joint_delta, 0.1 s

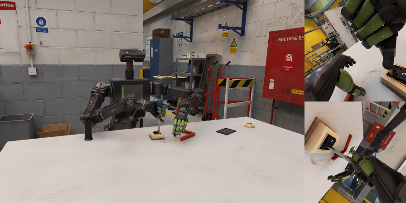R joints 61 23 -52 100 77 -46 -99, 539 82 143, 81 52 -27, -57 80 -15, 0, tips 67 95 79, 21 35 80, 5 27 68, -11 25 63, -27 39 74. L joints 79 53 -87 104 53 -25 44, 575 120 49, 29 -37 -88, -80 41 -44, 85, tips 15 3 125, 21 -97 125, 4 -97 125, -12 -98 122, -28 -97 106. Torso joints 239. Base. Camera 1664 -425 468, -92 34 -19, 35 94 1

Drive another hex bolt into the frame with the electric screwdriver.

R482502495499496512486500t497501501i500499494m500501494r501502494l500501498 L501499499498502500499501t500500500i500500500m500500500r500500500l500498500 B500500500
